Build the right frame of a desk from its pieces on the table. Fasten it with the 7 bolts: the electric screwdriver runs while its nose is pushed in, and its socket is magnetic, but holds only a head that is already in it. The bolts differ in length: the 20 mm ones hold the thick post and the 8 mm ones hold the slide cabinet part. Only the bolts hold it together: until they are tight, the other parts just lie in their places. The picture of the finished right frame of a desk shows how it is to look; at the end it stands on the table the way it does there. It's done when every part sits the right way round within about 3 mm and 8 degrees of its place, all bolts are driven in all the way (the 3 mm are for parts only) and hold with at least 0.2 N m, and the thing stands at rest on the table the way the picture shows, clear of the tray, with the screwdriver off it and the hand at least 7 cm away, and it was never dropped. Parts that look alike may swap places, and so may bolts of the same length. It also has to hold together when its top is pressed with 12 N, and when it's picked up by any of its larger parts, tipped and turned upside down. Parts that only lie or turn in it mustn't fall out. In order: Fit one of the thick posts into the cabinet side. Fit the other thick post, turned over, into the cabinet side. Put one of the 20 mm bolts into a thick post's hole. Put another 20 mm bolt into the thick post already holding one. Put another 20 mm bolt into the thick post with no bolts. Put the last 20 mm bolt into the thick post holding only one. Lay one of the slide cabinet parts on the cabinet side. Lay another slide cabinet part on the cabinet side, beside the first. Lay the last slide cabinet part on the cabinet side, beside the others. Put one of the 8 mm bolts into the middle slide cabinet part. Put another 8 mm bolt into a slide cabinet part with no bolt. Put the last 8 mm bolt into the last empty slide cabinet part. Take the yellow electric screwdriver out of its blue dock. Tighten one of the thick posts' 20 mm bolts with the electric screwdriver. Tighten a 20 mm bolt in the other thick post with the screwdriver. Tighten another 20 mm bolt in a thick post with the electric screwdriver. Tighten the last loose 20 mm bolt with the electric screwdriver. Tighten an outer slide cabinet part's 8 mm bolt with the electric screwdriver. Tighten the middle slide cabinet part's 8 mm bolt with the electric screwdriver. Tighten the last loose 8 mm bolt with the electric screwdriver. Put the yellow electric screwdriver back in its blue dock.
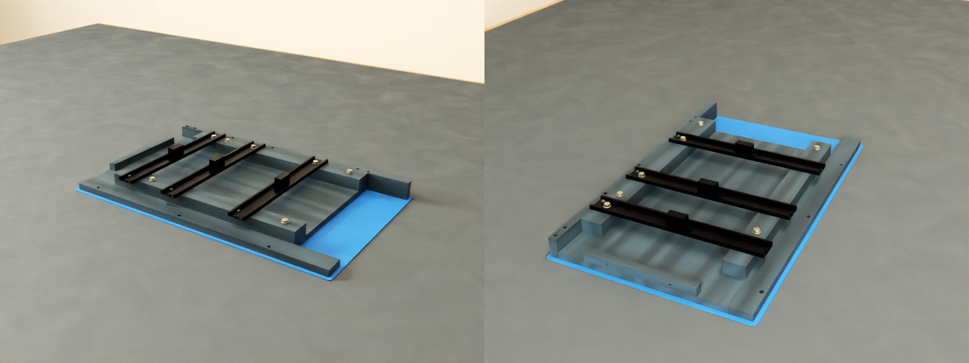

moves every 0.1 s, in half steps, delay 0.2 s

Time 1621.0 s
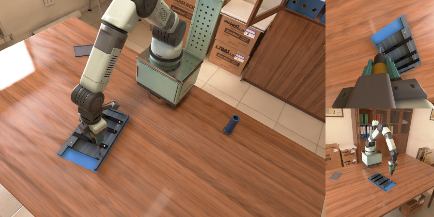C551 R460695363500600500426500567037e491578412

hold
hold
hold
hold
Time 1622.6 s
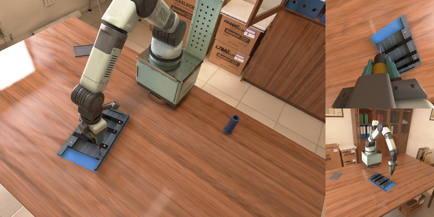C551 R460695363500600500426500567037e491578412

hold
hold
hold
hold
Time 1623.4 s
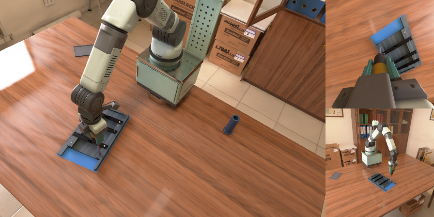C551 R460695363500600500426500567037e491578412

hold
hold
hold
hold
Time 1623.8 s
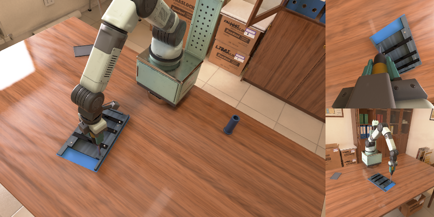C551 R460695363500600500426500567037e491578412

R501504503
R501496503
R499488502
R502480505
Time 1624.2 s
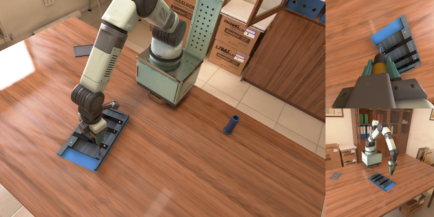C551 R460694363500600500426500567037e491578412

R503470512
R507472525
R508484536
R509496534
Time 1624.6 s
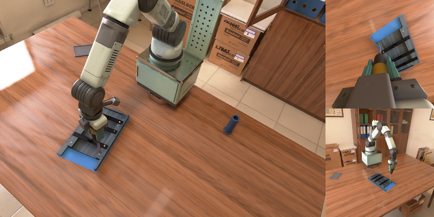C551 R461690366500600500426500567037e492574415

R507502525
R505502513
R502500505
hold
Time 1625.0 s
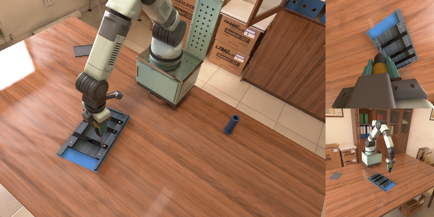C551 R463690371500600500426500567037e493572418

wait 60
R501498503
R504500506
R504502510
R506504511
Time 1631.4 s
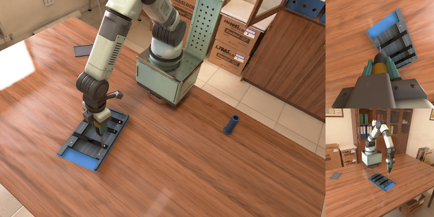C551 R463690372500600500426500567037e493572418

R505504509
R503502503
R501500503
hold
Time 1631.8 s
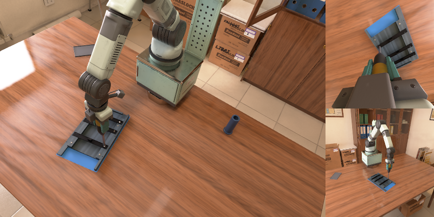C551 R464691373500600500426500567037e493571419

R500498500
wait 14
R500500500
hold
hold
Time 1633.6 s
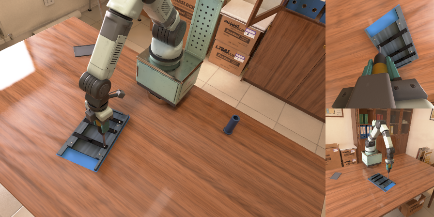C551 R464692374500600500426500567037e493571419

R500500500
hold
hold
R500498500
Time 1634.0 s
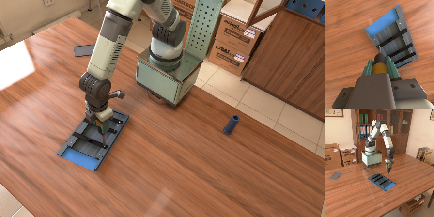C551 R464692374500600500426500567037e493572418

R501500498
R502500496
R502500496
R502500496
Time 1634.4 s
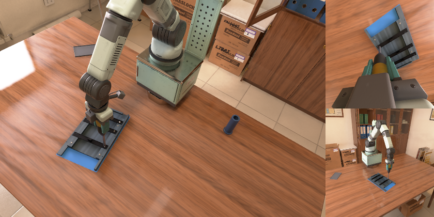C551 R464692373500600500426500567037e493572418

R502500496
R502500496
R502500494
hold
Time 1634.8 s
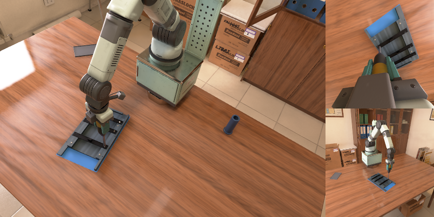C551 R464692373500600501426499567037e494572417

hold
R498502499
R496502500
R495500502
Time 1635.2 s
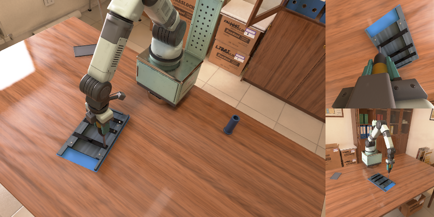C551 R464692373500600501426499567037e494572417

R497500503
R503500503
hold
R504500500
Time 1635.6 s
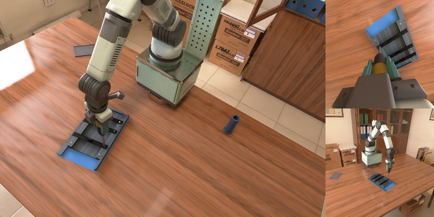C551 R464692373500600500426500567037e493572418

hold
R503500499
hold
R500500500
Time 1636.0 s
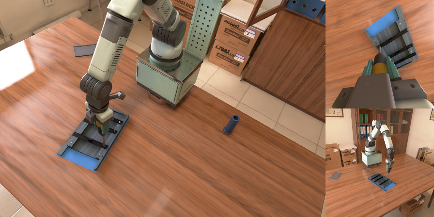C551 R464692373499600500426499567037e494572418

hold
hold
hold
hold
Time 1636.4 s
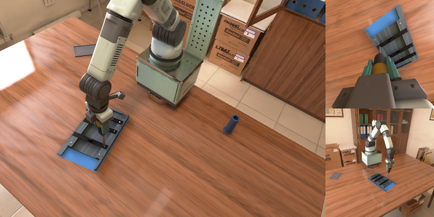C551 R464692373500600500426499567037e493572418

hold
hold
hold
hold
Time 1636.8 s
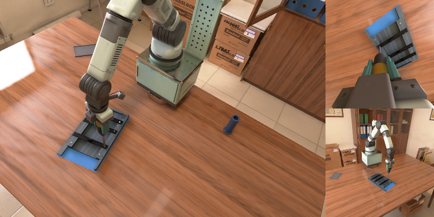C551 R464692373500600501426499567037e493572418

hold
hold
R501500498
hold
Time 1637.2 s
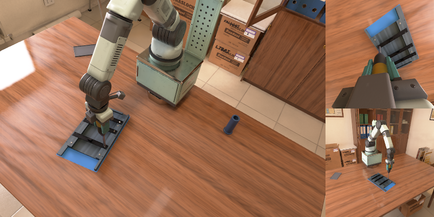C551 R464692373500600501426499567037e493572418

R502500496
R502500494
hold
hold
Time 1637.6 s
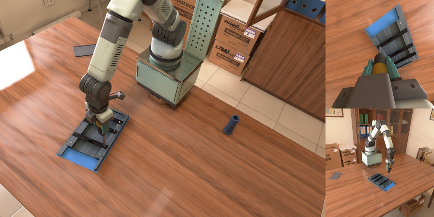C551 R464692373499600501426499567037e494572417

hold
R503500499
R502500501
R501500503
R498500504
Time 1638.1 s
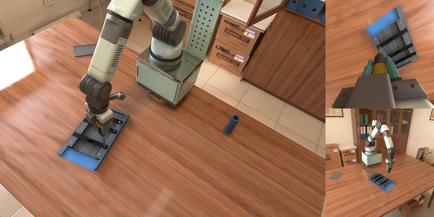C551 R464692373499600501426499567037e494572417

R497500501
R496500498
hold
R499500497
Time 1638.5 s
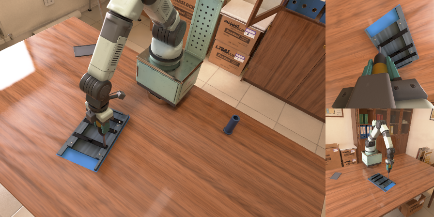C551 R464692373500600500426500567037e493572418

R501500498
hold
hold
R500500500
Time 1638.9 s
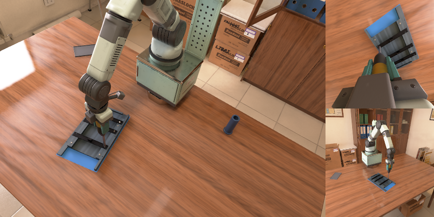C551 R464692373500600501426499567037e493572418

hold
hold
hold
hold
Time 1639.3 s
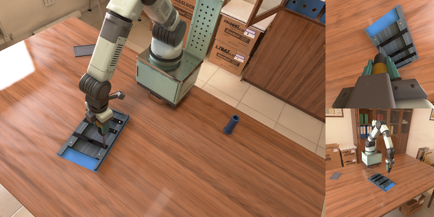C551 R464692373500600501426500567037e493572418

hold
hold
hold
hold
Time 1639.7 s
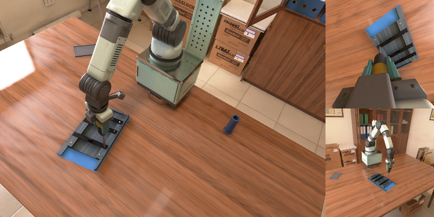C551 R464692373500600501426500567037e493572418

hold
R501500498
R502500496
R502500494
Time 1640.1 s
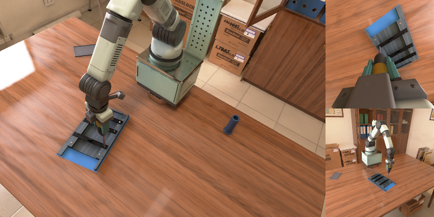C551 R464692373500600501426500567037e493572418

hold
hold
hold
R498500499
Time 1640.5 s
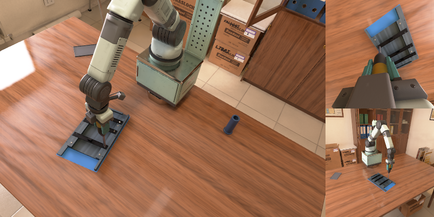C551 R464692373500600502426499567037e494572417

hold
R497500501
R498500504
R501500503
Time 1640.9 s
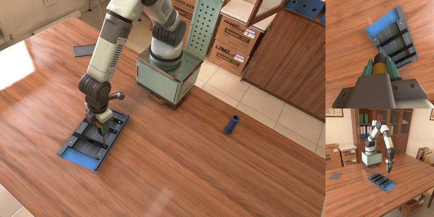C551 R464692373500600501426499567037e493572417

hold
R503500499
hold
R501500498
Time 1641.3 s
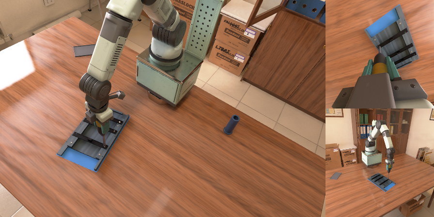C551 R464692373500600500426500567037e493572418

hold
hold
R500502500
hold
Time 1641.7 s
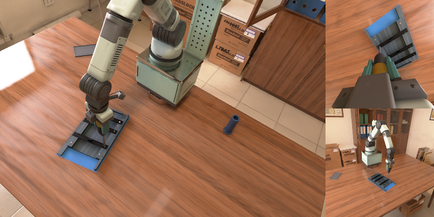C551 R464692373500600501426499567037e493572418

hold
hold
hold
hold
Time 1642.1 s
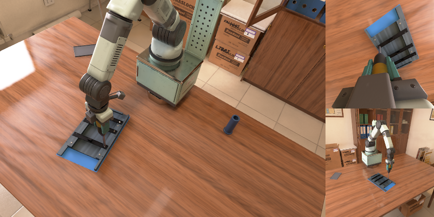C551 R464692373500600500426500567037e493572418

hold
hold
hold
hold
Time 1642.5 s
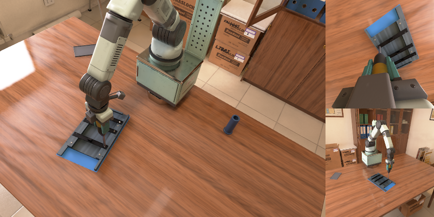C551 R464692373500600500426500567037e493572418

R501504498
R501506498
hold
R500506500
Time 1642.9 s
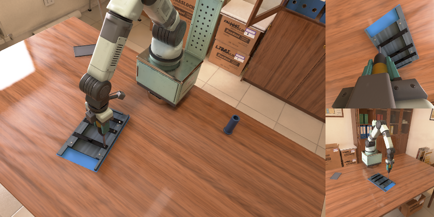C551 R464693373500600501426499567037e493572417

hold
hold
hold
R500506500
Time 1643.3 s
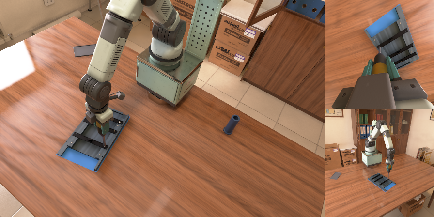C551 R464693373500600501426500567037e493572417

hold
hold
R501506498
hold
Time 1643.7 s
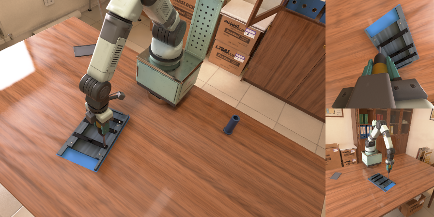C551 R464693373500600501426500567037e493572417

hold
R500506500
hold
hold
